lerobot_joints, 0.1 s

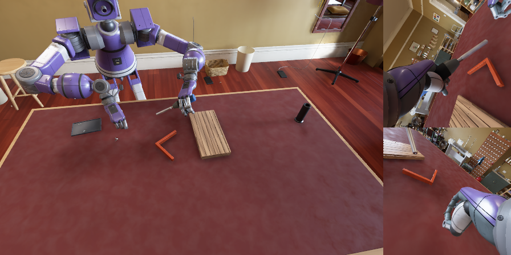R joints 113 42 -95 117 40 -68 80, 534 -68 58, 2 8 -100, 99 12 3, 0, tips 18 42 106, 20 54 107, 7 44 65, -10 42 57. L joints 90 55 -48 97 66 -46 -22, 663 234 168, 51 8 -85, -59 75 -29, 0, tips 19 -67 114, 22 -74 125, 5 -42 121, -13 -61 121. Torso joints 333. Base. Camera 1292 -41 789, -62 28 -73, 40 92 2
{"right_j1.pos": 112.6, "right_j2.pos": 42.0, "right_j3.pos": -94.9, "right_j4.pos": 116.6, "right_j5.pos": 40.3, "right_j6.pos": -68.2, "right_j7.pos": 80.4, "right_grip.pos": 0, "right_thumb_x.pos": 17.8, "right_thumb_y.pos": 41.7, "right_thumb_z.pos": 105.8, "right_index_x.pos": 19.6, "right_index_y.pos": 53.9, "right_index_z.pos": 107.2, "right_middle_x.pos": 6.8, "right_middle_y.pos": 44.3, "right_middle_z.pos": 64.8, "right_ring_x.pos": -10.0, "right_ring_y.pos": 42.2, "right_ring_z.pos": 57.3, "left_j1.pos": 89.6, "left_j2.pos": 54.6, "left_j3.pos": -47.9, "left_j4.pos": 96.7, "left_j5.pos": 65.6, "left_j6.pos": -46.3, "left_j7.pos": -22.4, "left_grip.pos": 0, "left_thumb_x.pos": 19.1, "left_thumb_y.pos": -67.2, "left_thumb_z.pos": 114.5, "left_index_x.pos": 21.9, "left_index_y.pos": -74.4, "left_index_z.pos": 124.6, "left_middle_x.pos": 5.0, "left_middle_y.pos": -42.1, "left_middle_z.pos": 120.8, "left_ring_x.pos": -12.6, "left_ring_y.pos": -61.2, "left_ring_z.pos": 121.3, "t1.pos": 332.5, "forward.pos": 0.0, "left.pos": 0.0, "turn_left.pos": 0.0}

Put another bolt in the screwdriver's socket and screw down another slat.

{"right_j1.pos": 110.1, "right_j2.pos": 44.9, "right_j3.pos": -93.5, "right_j4.pos": 117.7, "right_j5.pos": 35.6, "right_j6.pos": -64.8, "right_j7.pos": 88.6, "right_grip.pos": 0, "right_thumb_x.pos": 17.8, "right_thumb_y.pos": 45.5, "right_thumb_z.pos": 103.7, "right_index_x.pos": 20.4, "right_index_y.pos": 47.9, "right_index_z.pos": 103.2, "right_middle_x.pos": 6.8, "right_middle_y.pos": 45.3, "right_middle_z.pos": 63.6, "right_ring_x.pos": -10.0, "right_ring_y.pos": 42.9, "right_ring_z.pos": 55.9, "left_j1.pos": 89.7, "left_j2.pos": 54.6, "left_j3.pos": -47.9, "left_j4.pos": 96.7, "left_j5.pos": 65.8, "left_j6.pos": -46.5, "left_j7.pos": -22.4, "left_grip.pos": 0, "left_thumb_x.pos": 21.2, "left_thumb_y.pos": -93.5, "left_thumb_z.pos": 92.8, "left_index_x.pos": 21.6, "left_index_y.pos": -64.7, "left_index_z.pos": 124.0, "left_middle_x.pos": 5.0, "left_middle_y.pos": -35.2, "left_middle_z.pos": 117.0, "left_ring_x.pos": -12.6, "left_ring_y.pos": -61.3, "left_ring_z.pos": 121.3, "t1.pos": 332.5, "forward.pos": -0.1, "left.pos": 0.1, "turn_left.pos": 0.0}
